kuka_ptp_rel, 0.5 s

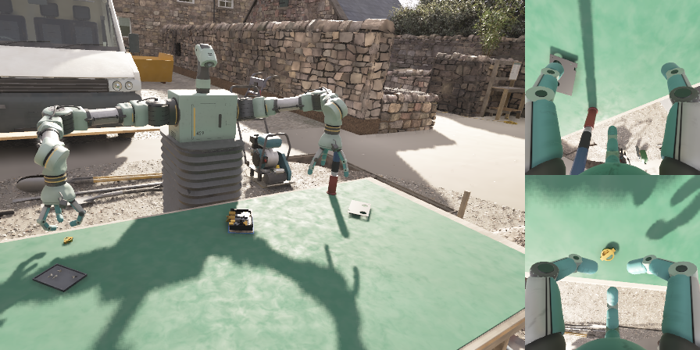R joints 84 87 -93 87 -119 96 -97, 370 -610 57, 0 0 -100, -38 -92 0, 46, tips 0 -31 132, 27 15 133, -27 16 133. L joints 110 48 -107 85 -111 109 -89, 540 328 200, -1 0 -100, 0 -100 0, 142, tips 0 82 147, 71 -41 147, -71 -41 147. Torso joints 285. Base. Camera 1531 -582 650, -80 49 -35, 50 86 7

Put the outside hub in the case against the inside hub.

R: PTP_REL {A1 -1.50, A2 0.74, A3 0.70, A4 0.41, A5 0.58, A6 -1.39, A7 -29.20}
R: GRIP(46.0)
